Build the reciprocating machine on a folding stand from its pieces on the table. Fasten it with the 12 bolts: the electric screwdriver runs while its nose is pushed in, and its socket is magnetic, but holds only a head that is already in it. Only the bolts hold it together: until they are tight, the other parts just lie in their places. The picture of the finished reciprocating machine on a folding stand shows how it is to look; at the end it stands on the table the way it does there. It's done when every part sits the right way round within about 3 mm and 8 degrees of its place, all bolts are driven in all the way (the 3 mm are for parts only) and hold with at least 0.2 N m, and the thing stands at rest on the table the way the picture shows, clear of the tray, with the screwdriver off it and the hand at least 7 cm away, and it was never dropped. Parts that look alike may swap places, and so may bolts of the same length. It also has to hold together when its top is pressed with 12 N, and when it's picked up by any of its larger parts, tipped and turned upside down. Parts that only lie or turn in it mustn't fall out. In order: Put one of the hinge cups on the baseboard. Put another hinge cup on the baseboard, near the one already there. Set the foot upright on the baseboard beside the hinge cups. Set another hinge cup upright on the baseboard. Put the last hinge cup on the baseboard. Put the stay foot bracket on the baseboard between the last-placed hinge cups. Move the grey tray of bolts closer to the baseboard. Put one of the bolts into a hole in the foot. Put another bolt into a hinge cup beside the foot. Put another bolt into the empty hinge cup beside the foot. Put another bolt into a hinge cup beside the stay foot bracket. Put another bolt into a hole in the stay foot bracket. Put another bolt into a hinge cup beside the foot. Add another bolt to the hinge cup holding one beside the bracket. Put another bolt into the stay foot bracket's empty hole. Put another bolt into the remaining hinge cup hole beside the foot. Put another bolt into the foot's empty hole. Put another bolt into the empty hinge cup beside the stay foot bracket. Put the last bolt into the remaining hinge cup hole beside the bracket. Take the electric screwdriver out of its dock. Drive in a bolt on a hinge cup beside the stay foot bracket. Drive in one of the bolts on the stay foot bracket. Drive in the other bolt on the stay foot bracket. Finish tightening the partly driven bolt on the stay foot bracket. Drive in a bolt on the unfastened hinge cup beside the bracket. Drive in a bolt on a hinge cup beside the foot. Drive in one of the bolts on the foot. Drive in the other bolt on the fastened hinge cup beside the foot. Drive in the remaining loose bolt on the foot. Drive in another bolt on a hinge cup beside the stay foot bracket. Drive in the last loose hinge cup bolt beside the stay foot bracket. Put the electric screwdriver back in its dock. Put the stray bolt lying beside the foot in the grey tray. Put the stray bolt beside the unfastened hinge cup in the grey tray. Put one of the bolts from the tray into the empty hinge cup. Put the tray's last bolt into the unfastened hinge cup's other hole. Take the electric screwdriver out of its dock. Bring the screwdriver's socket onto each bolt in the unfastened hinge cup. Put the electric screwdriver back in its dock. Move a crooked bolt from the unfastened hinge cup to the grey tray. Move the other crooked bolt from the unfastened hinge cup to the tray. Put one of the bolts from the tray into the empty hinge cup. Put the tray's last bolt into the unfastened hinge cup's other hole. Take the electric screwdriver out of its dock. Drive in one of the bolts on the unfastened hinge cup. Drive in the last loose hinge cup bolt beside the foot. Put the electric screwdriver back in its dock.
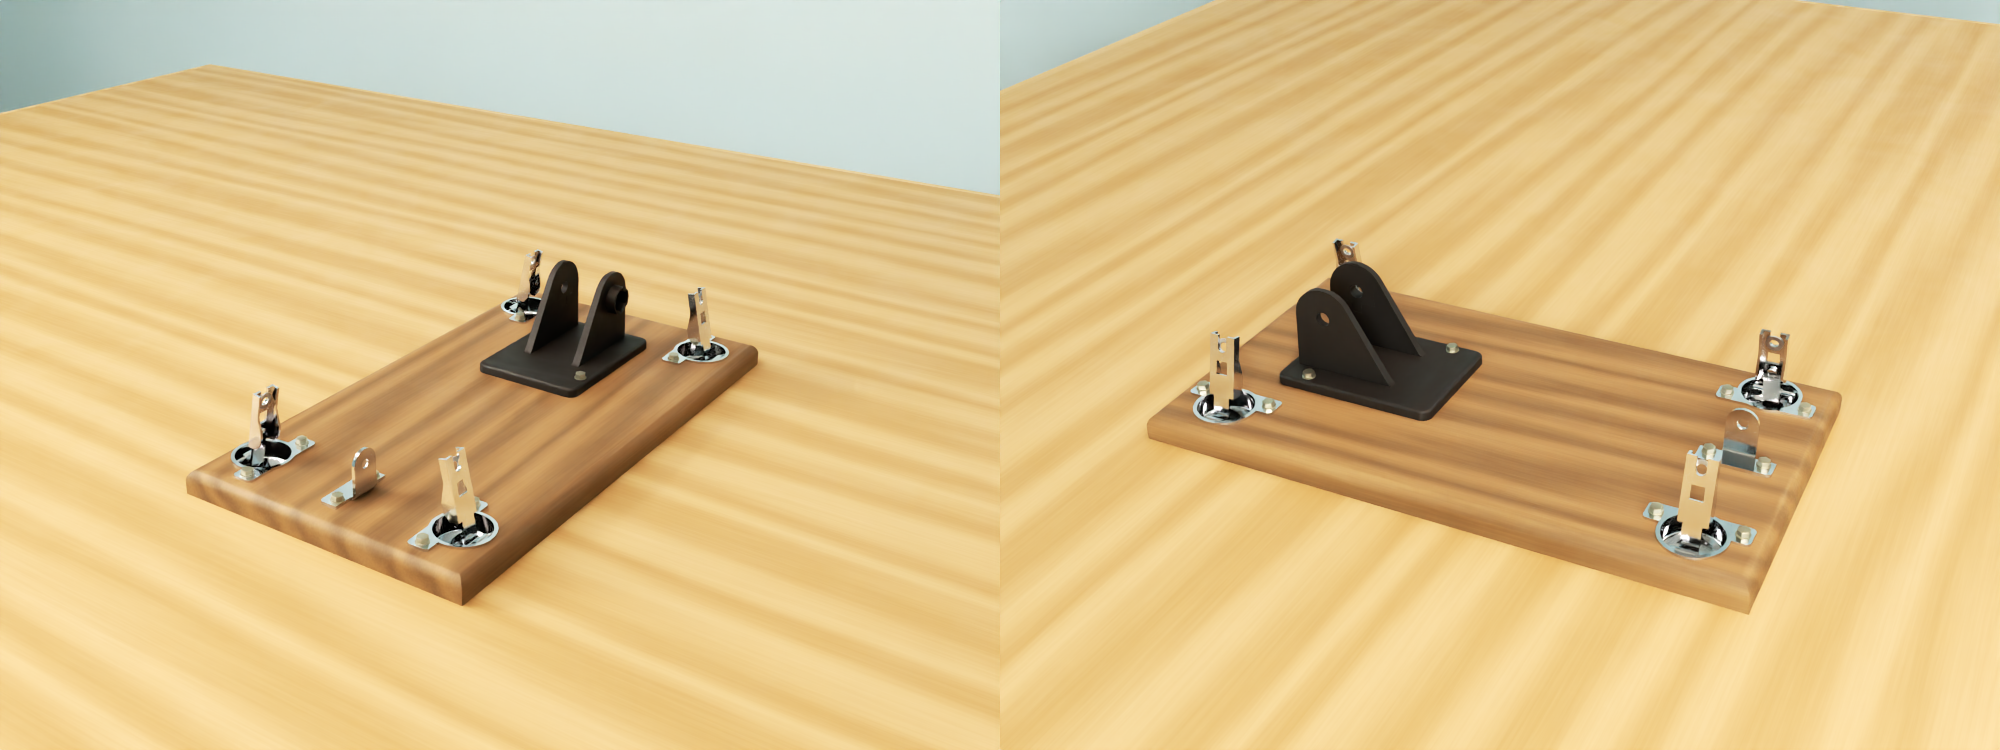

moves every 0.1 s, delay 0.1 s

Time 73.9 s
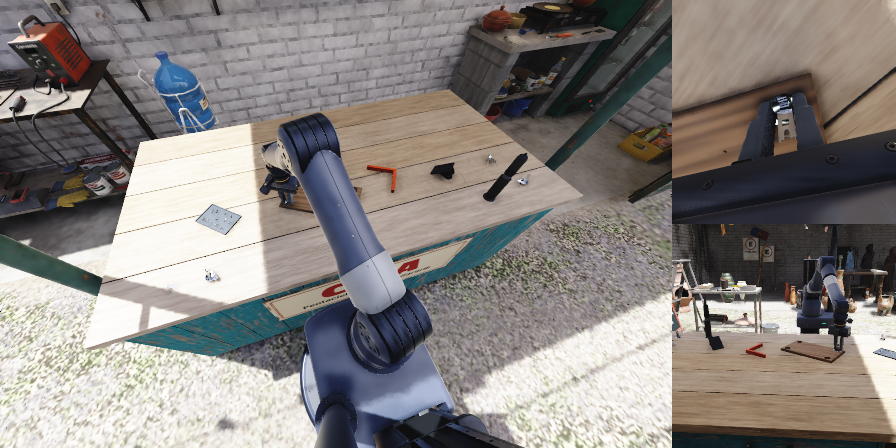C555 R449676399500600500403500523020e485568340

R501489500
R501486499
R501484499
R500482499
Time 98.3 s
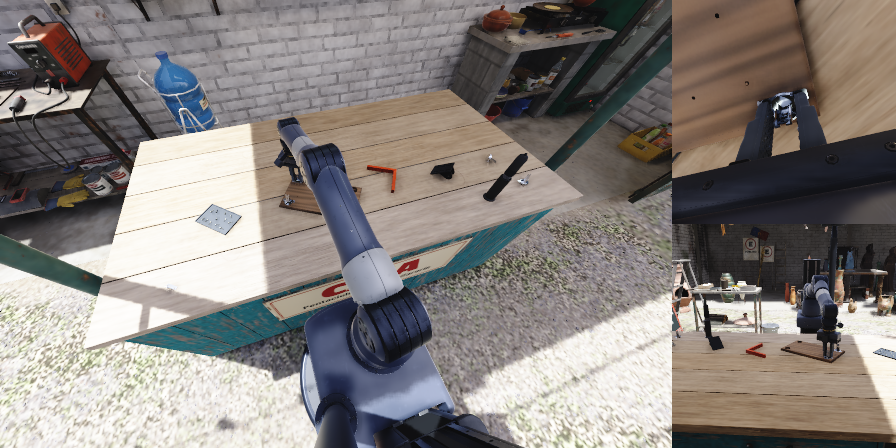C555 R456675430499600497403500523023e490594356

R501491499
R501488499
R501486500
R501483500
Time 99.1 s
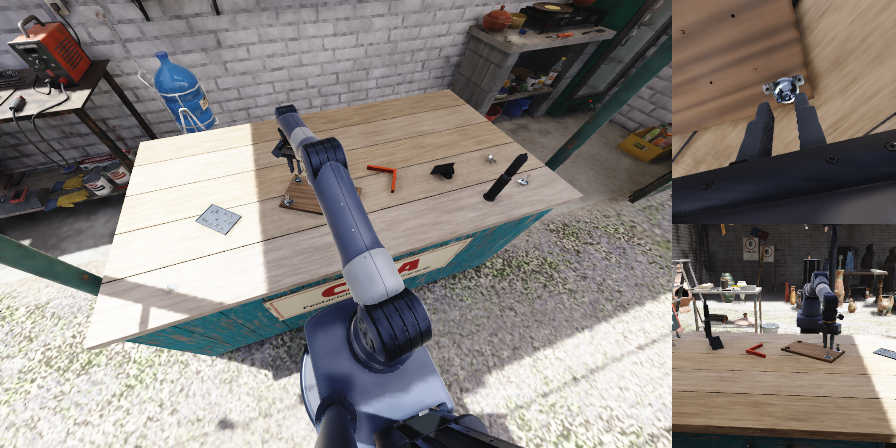C555 R456664430499600497403500523023e490589354

R536483498500507501500
R545489497499513501500
R546494497499517502500
R545496497499518502533
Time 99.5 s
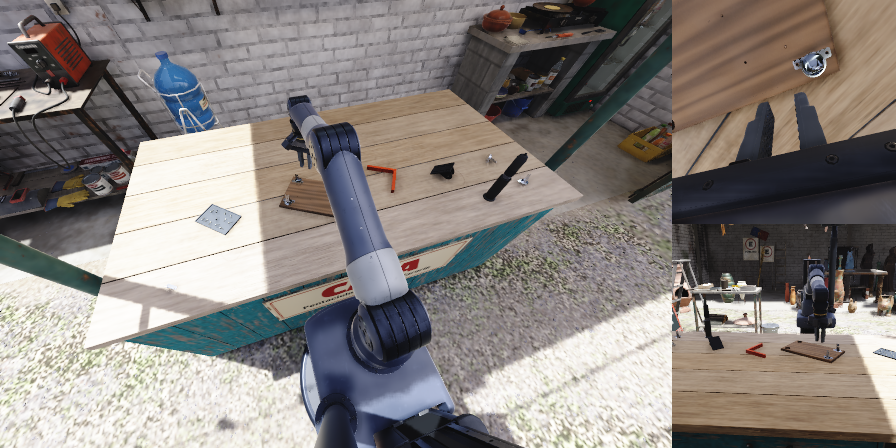C555 R470657429498600497406499534023e498578353

R542497496499518502500
R539498496499518502500
R538497497500518502500
R537497498500518502500
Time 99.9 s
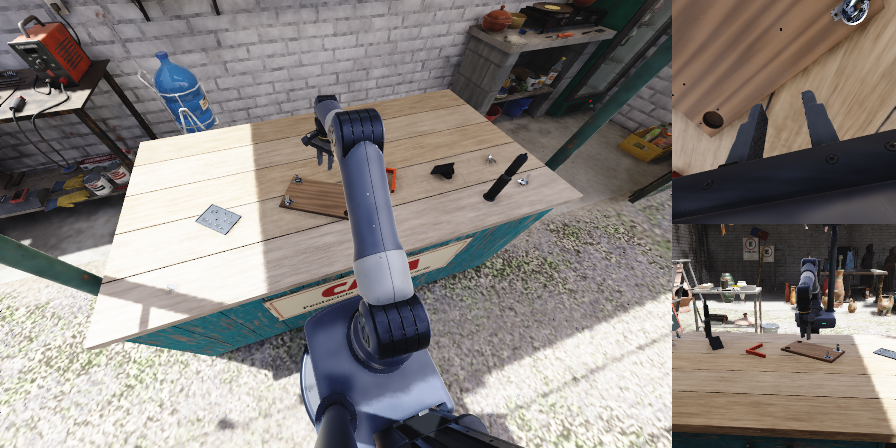C555 R489656428494600497419497559041e509570351

R537498497499518502500
R538499497499518502500
R537500496499518502500
R535499496499518502500
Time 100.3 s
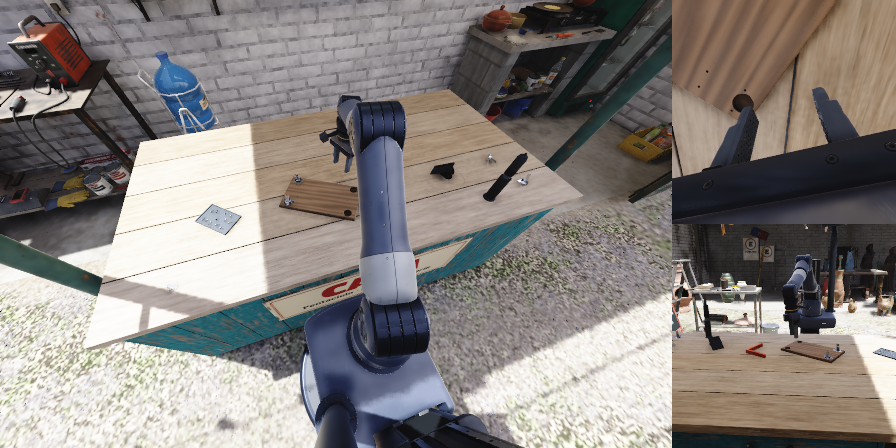C555 R505656427490599498438495579056e518566349

R535500497499518502500
R535500498499518502500
R534500498499518501500
R534500497500518501500
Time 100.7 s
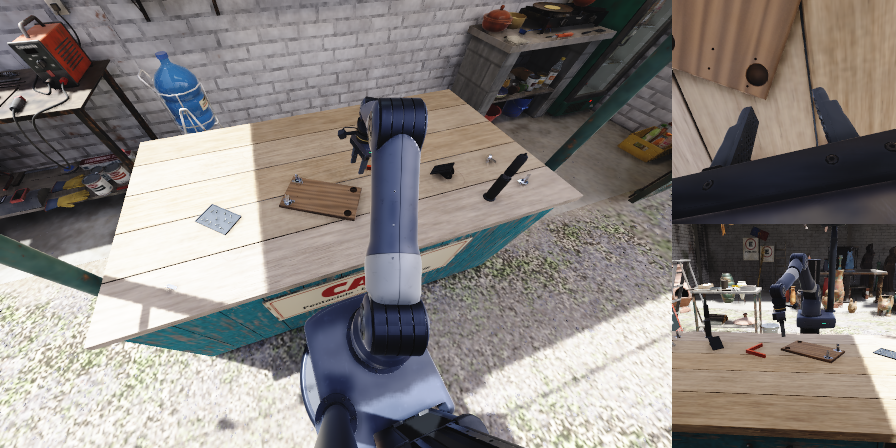C555 R520656426486599500463495593056e526564348

R535500497500518502500
R535499497499518502500
R534500497499518502500
R534501497499518502500
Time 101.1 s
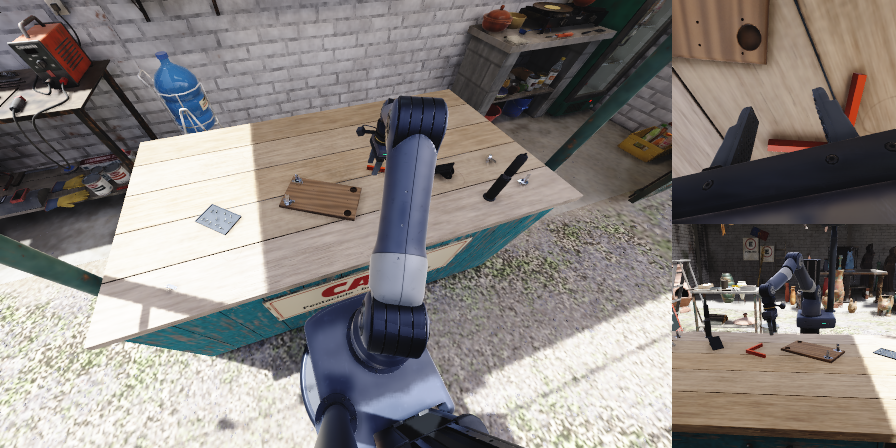C555 R535656426484599503489495599056e534563347

R534502497499518502500
R534502497500518502500
R532501497500518502500
R533501496499518502500
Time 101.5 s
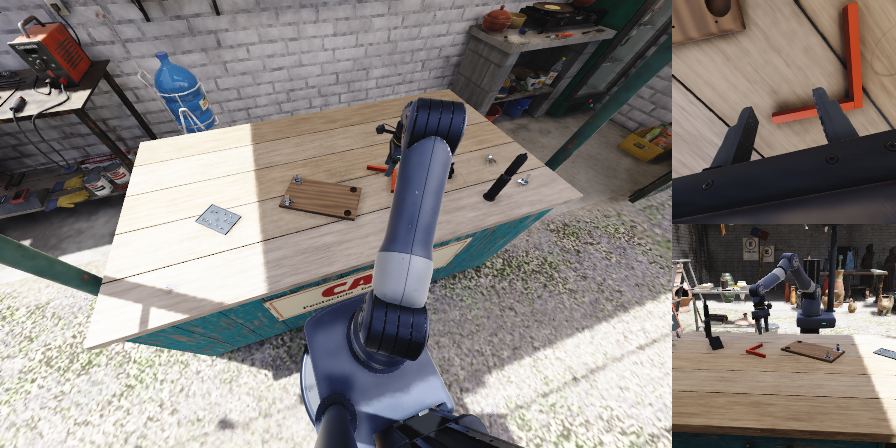C555 R550657425482598506517497598056e542563346

R531501496499517502500
R529501497500516501500
R525501498500514501500
R521501498499511501500
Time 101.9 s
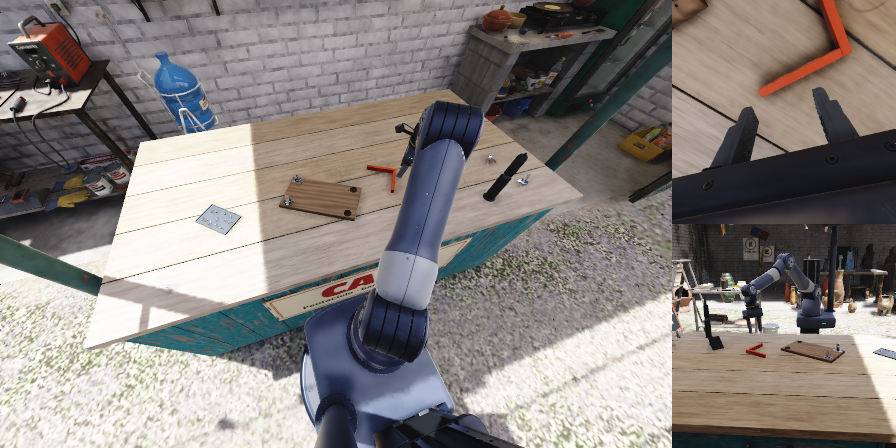C555 R564658423482598510542499591056e549565345

R515500498499508501500
R510500499500506500500
R506499499501504500500
R502499499
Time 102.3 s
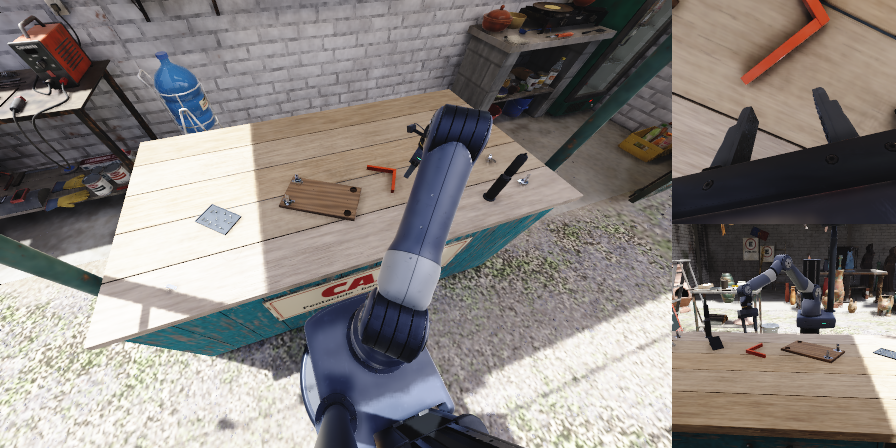C555 R571659423482598512554500584056e552566344

R500499499500500500500
hold
hold
B500498500
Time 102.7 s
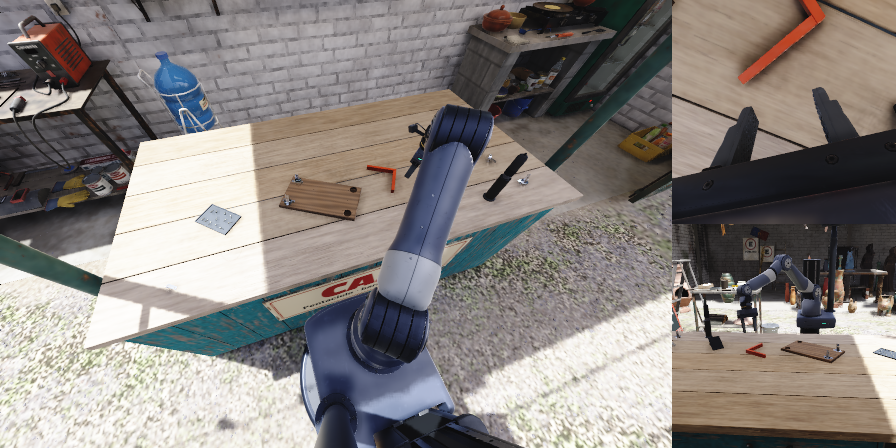C555 R572659423482598512555500583056e553566344

B500490500
B500477500
B499463500
B499452500
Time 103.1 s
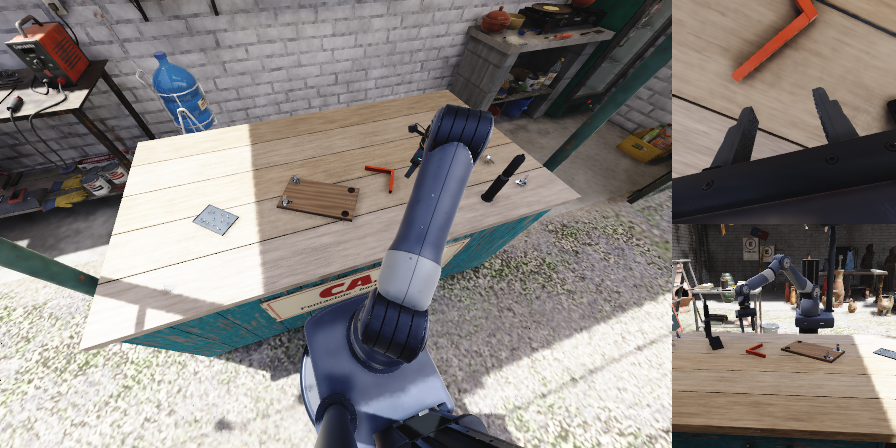C555 R576653421482598512555500583056e557560343

B499445500
B499441500
B499439500
B500440500
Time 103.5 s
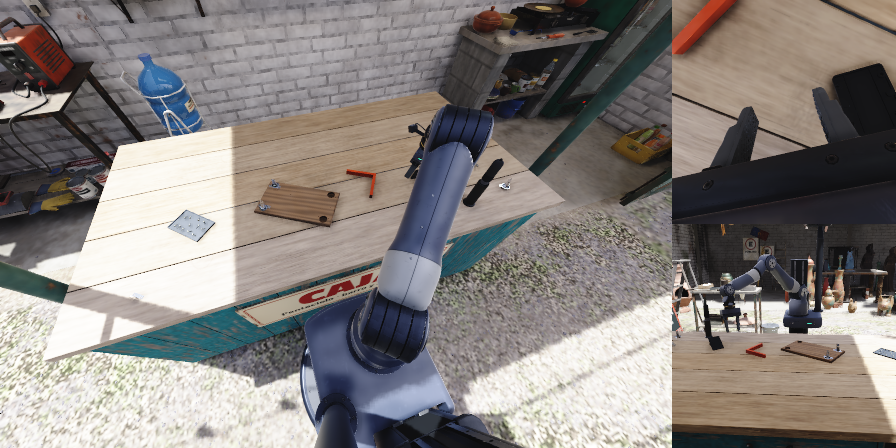C555 R577654421482598512555500583056e558561342

B500447500
B499455500
B499466500
B500478500
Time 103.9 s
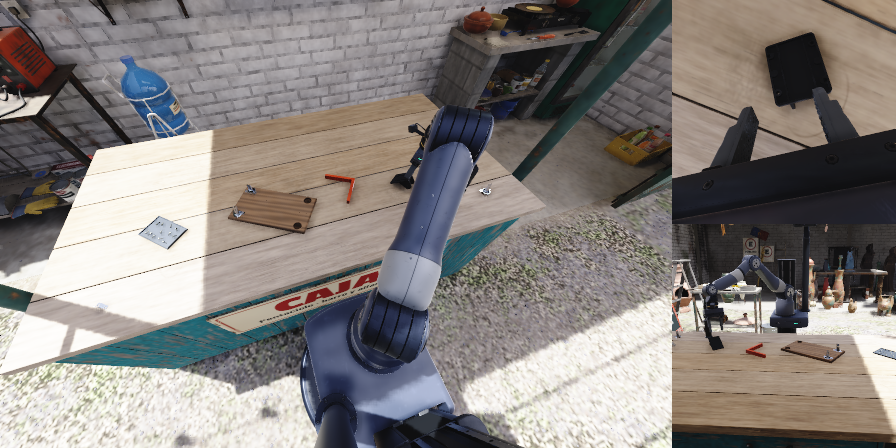C556 R571654424481598512554500584056e553561345

hold
hold
hold
hold
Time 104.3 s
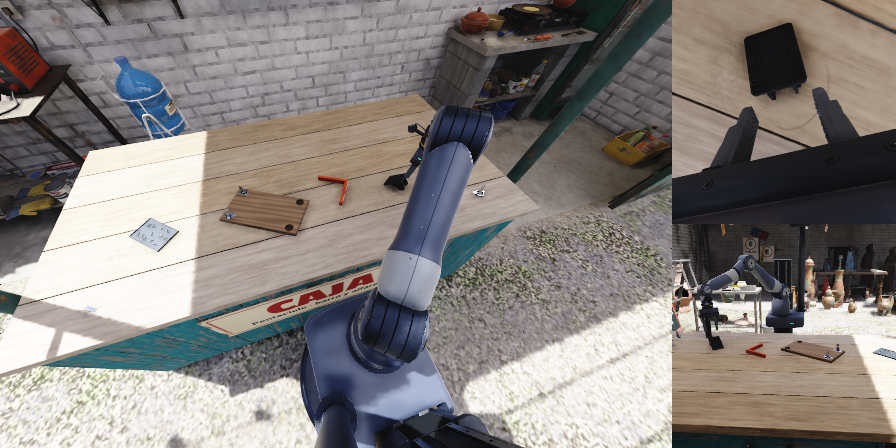C555 R573654420482598512556500583056e554561341

hold
hold
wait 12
R500503499
R500509498
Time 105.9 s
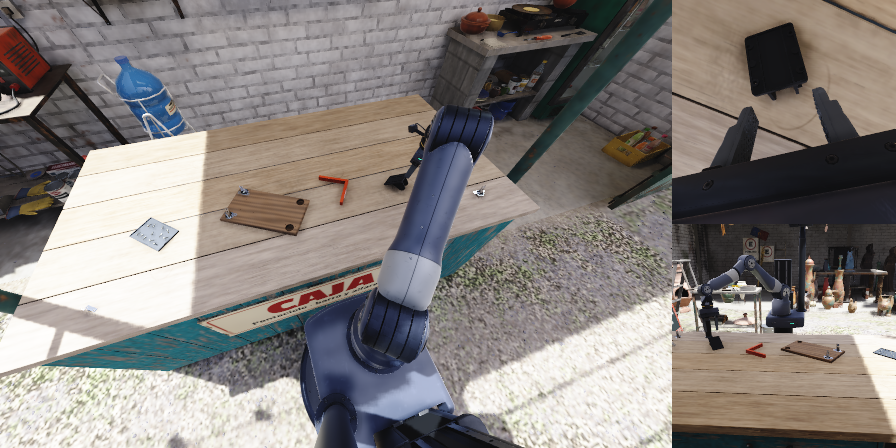C555 R574654420482598512556500583056e554561342

R500514499
R499518500
R498518500
R498513500
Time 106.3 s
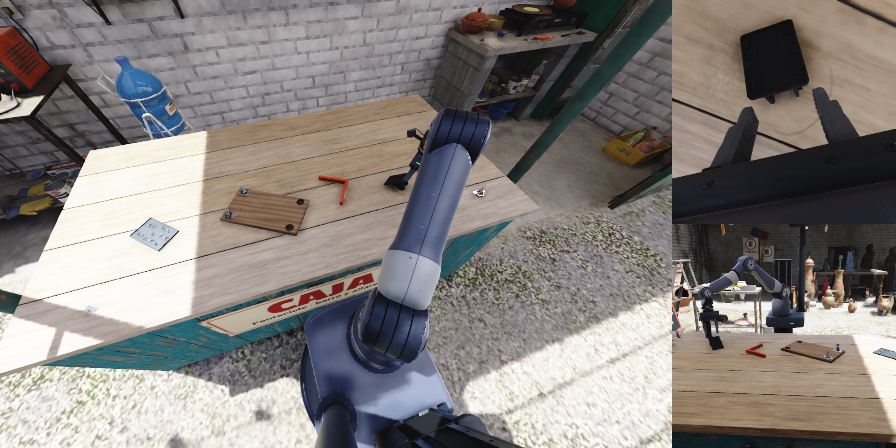C555 R574659420482598512556500583056e555563343

R499507499
hold
hold
hold
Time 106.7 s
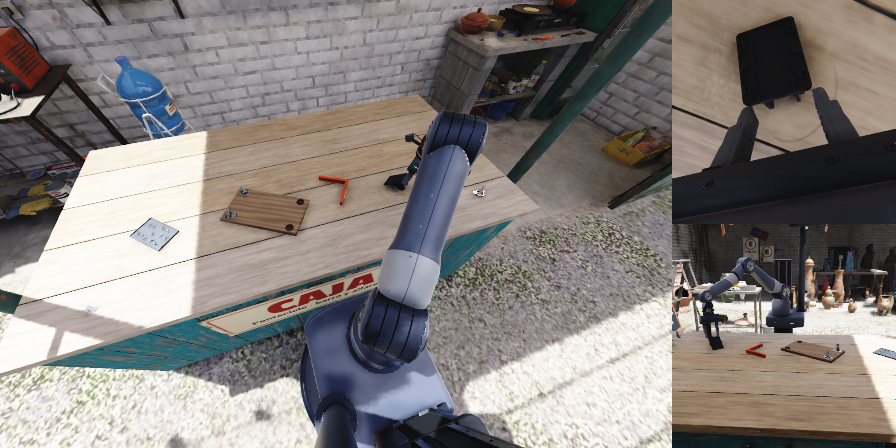C555 R573663420482598512555500583057e555565344

hold
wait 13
R499502500
R499509500
R499515501
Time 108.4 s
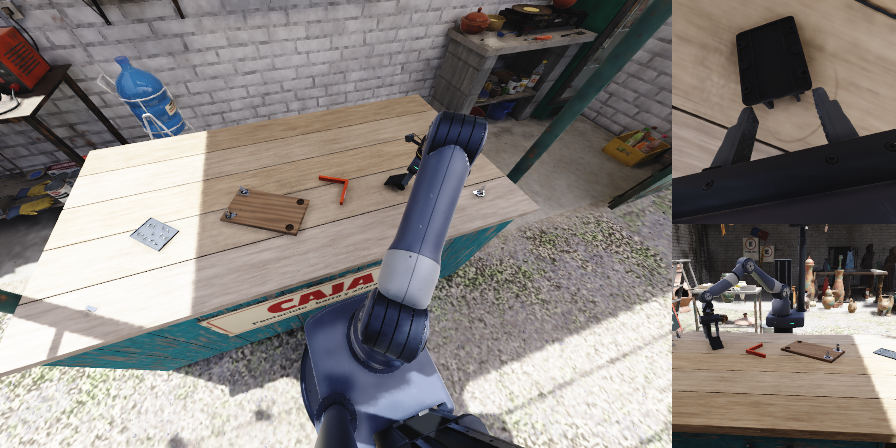C555 R573663420482598512555500583056e555565344

R499514501
R498512500
R498510500
R498509500
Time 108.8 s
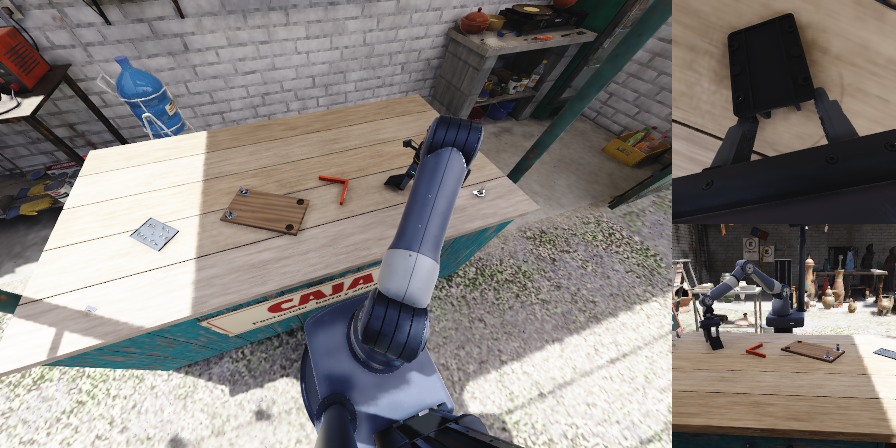C555 R573670421482598512556500583056e556568346

R499507500
R499506500
R499504500
R499502500
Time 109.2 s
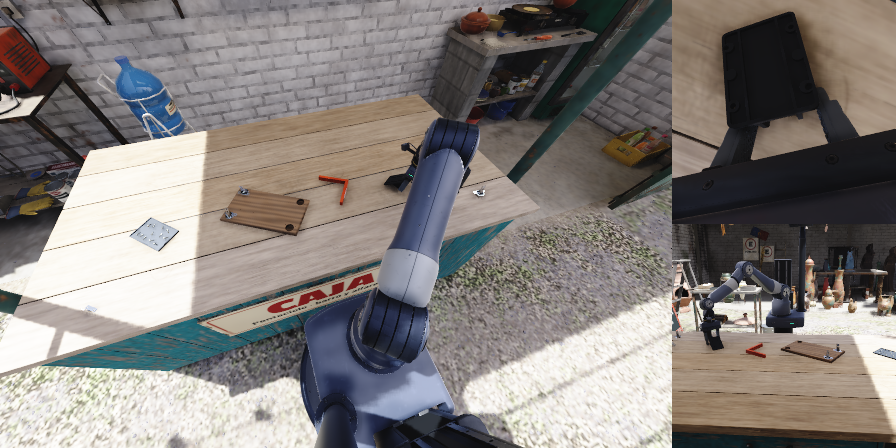C555 R572674421482598512556500583056e556571347

hold
hold
R500499499500500500460
R500499499500500500460
R500500499500500500460
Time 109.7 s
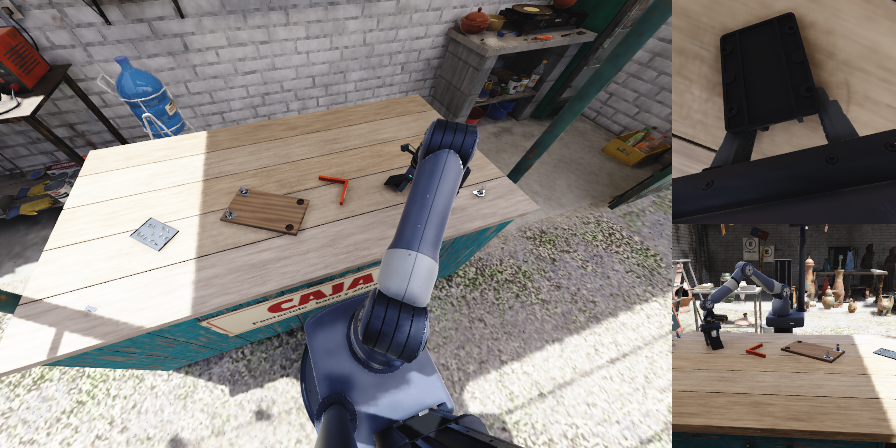C555 R572674421482598512556500583056e556571348

R500500499500500500460
R500500499500500500490
R500500499500500500490
R500500499500500500490
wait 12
R500499499
R499495498
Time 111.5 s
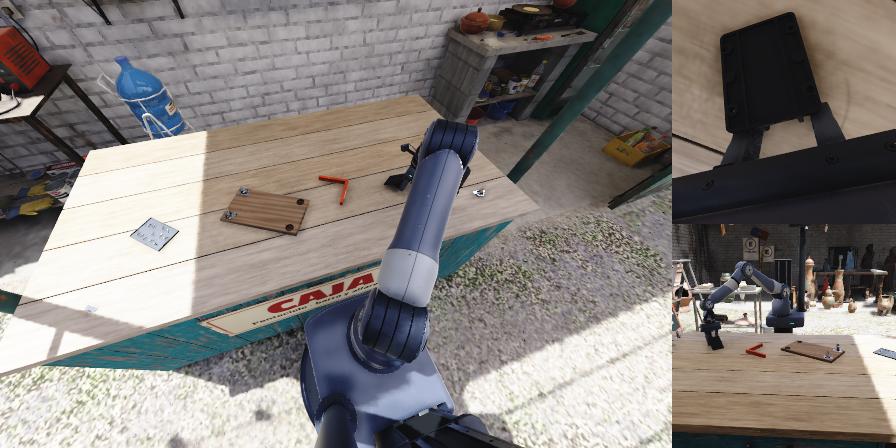C555 R572674421482598512556500583043e556571348

R498488497
R494481493501498500500
R490476486501495500500
R486478481500490500500
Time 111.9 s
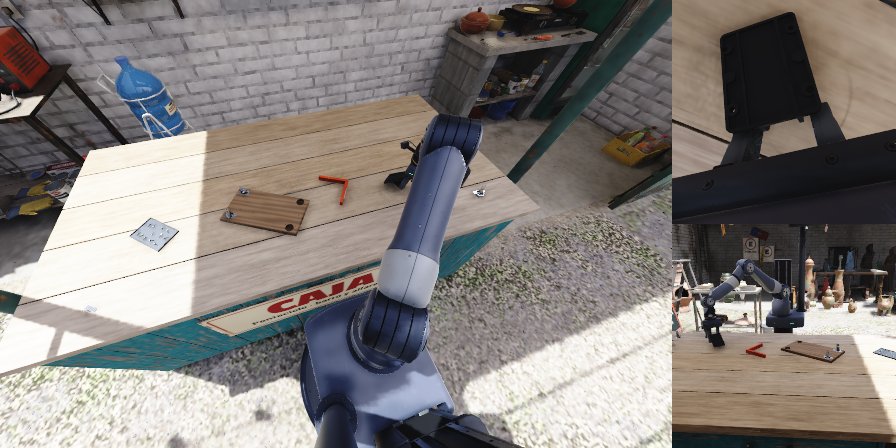C555 R570669419482598512554499584043e555567346

R484482479499485500500
R483487479499483500500
R483490480500483500500
R483493480500483500500
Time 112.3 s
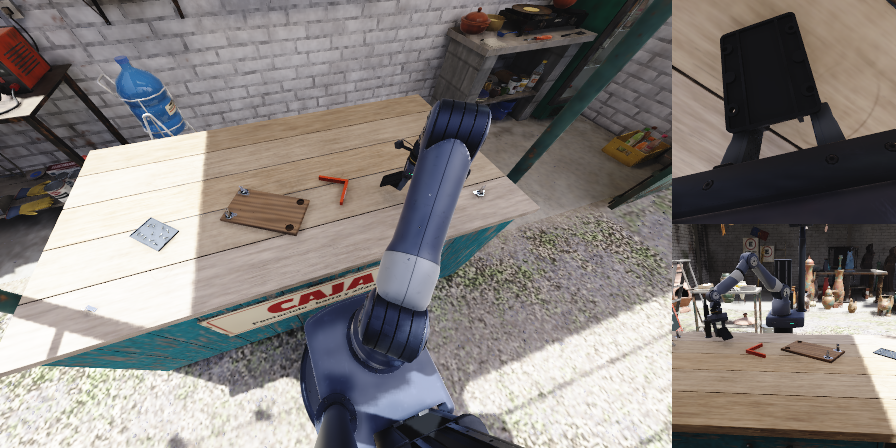C555 R563662411480598508534500594043e551558340

R484495480500482500500
R483497480499482500500
R484498482499482500500
R483499482500482500500
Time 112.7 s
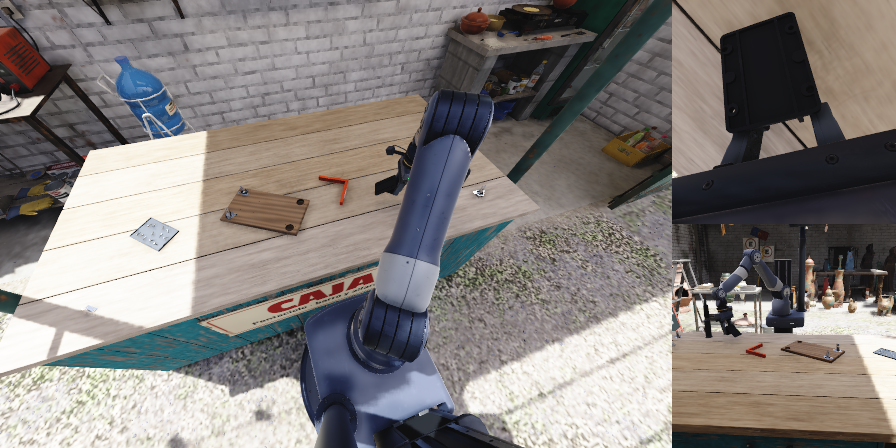C555 R556660402479598502507500600043e547552337

R483500481500483500500
R483502481500483500500
R482503482500482500500
R482505482499483500500
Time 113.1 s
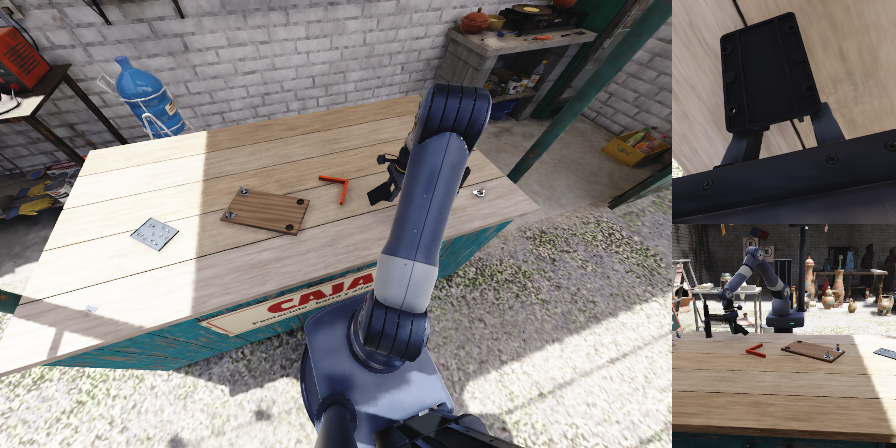C555 R548661395479598496480499598043e544549334

R484506483499485500500
R486508484500487500500
R487511485500490501500
R490512489500493501500
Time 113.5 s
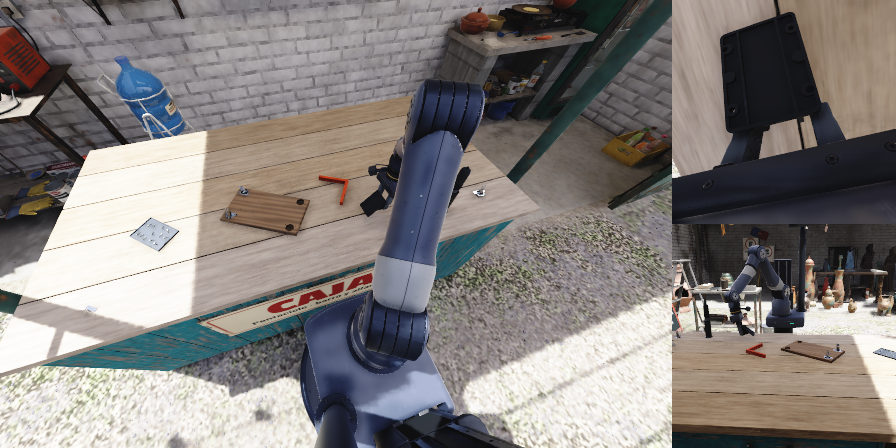C555 R541664388480598492460500591043e540547334

R495512494500497500500
R499508497
hold
R500499499
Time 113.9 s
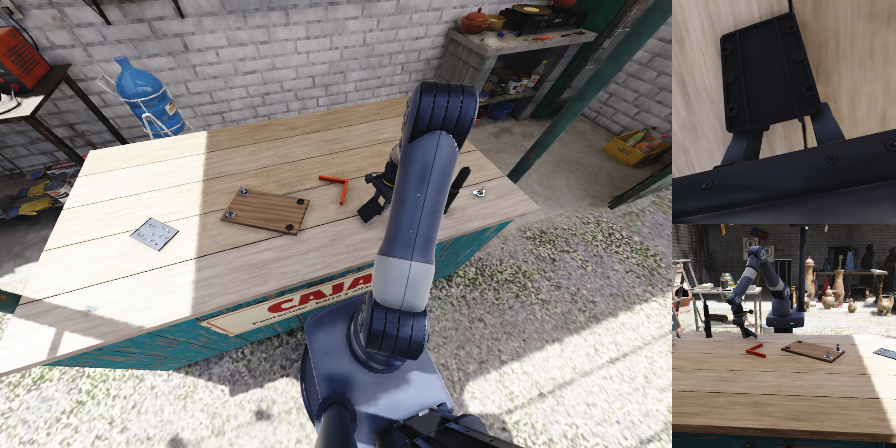C555 R539669385480598490456500590043e539548335

hold
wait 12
R500501499
R500503499
R500505499
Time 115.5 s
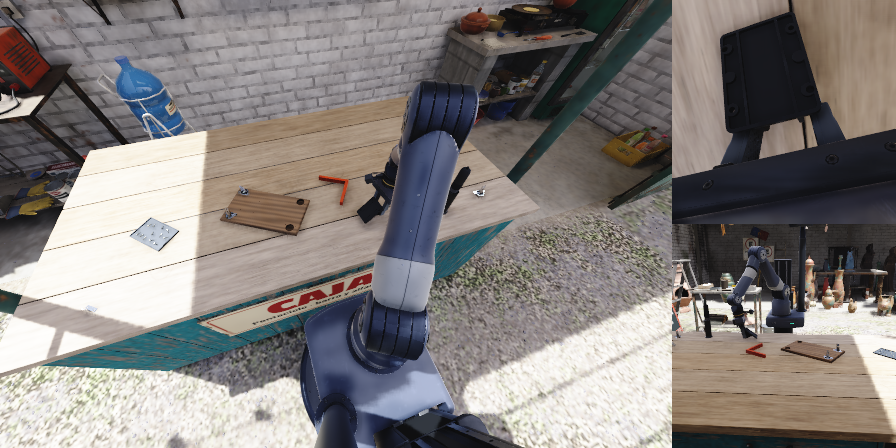C555 R539669385480598491456500590043e539548335

R500505499
R500504499
R500503500
R500503500
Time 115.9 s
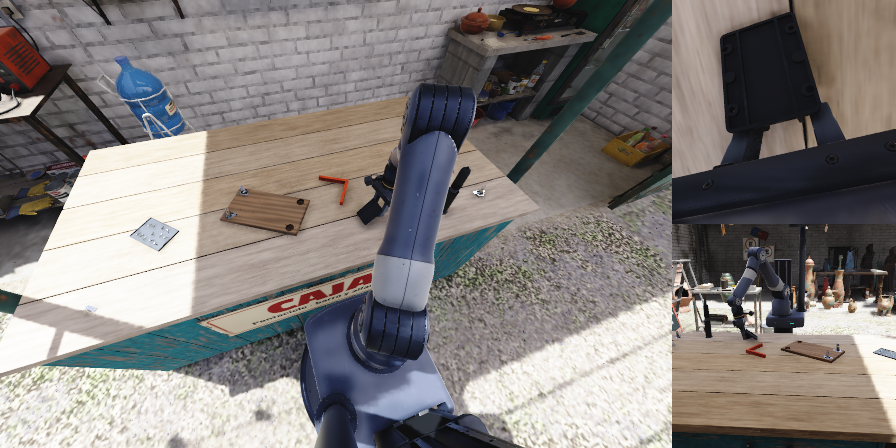C555 R539671385480598490456500590043e539549336

R500502500
R500502499
R500502499
R501503499
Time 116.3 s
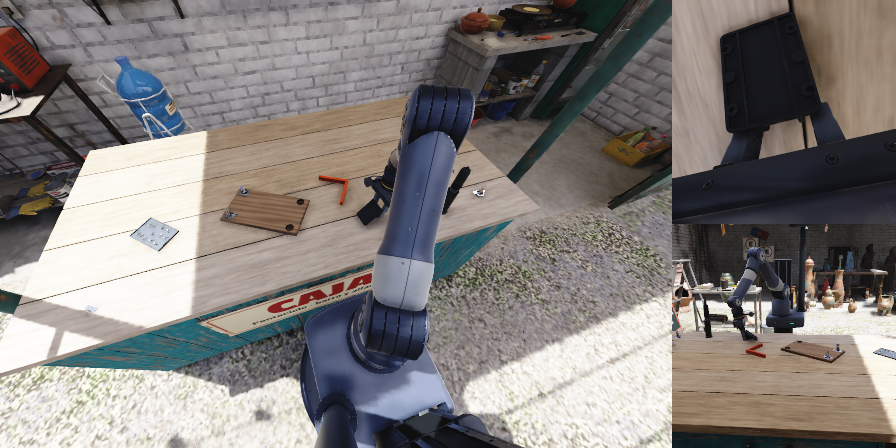C555 R539673385480598490456500590043e539550337

hold
R500502499
hold
R500501499
